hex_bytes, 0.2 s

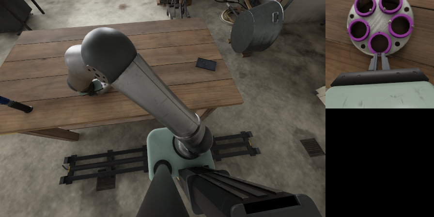R -417 579 378, -25 88 40, 89 5 45, 10. Base. Camera 632, 0 91 40, 100 0 0

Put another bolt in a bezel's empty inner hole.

8198007DA800800800E8C800800800
